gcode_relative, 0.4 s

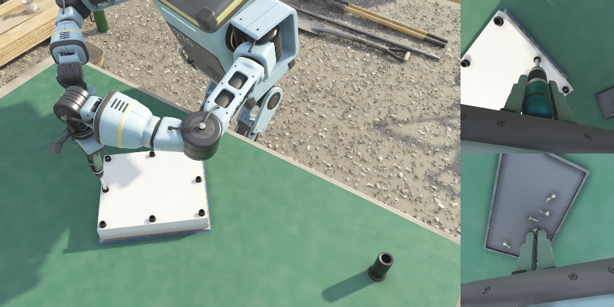R 442 -233 776, -1 -3 -100, 97 -25 0, 4. L 560 131 954, 1 0 -100, 0 -100 0, 31. Base. Camera 745 915 1819, -43 -49 -76, -76 65 0

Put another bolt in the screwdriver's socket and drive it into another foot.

T1 G91 G1 X1.2 Y6.9 Z-0.7 A0.0 B0.0 C0.0 S7.2
T2 G91 G1 X0.0 Y0.0 Z0.0 A0.0 B0.0 C0.0 S0.0
